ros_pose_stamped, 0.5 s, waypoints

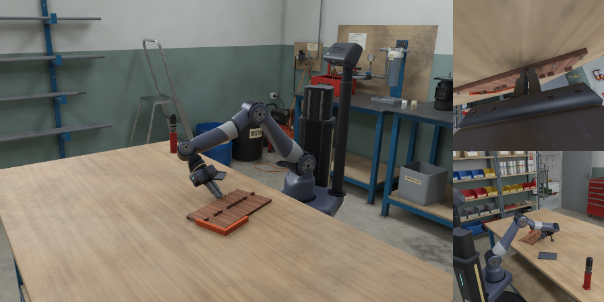R 541 -171 24, 10 74 -67, -99 16 2, 6. Base. Camera 1806 550 660, -84 -46 -30, -48 88 0
pose: {position: {x: 0.5415, y: -0.1709, z: 0.0240}, orientation: {x: -0.589, y: 0.698, z: 0.272, w: 0.304}}
gripper: {position: 0.0062}
base: {forward: 0.0000, left: 0.0000, turn_left: 0.000}

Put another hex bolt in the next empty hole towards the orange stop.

pose: {position: {x: 0.5414, y: -0.1702, z: 0.0206}, orientation: {x: -0.590, y: 0.699, z: 0.268, w: 0.303}}
gripper: {position: 0.0052}
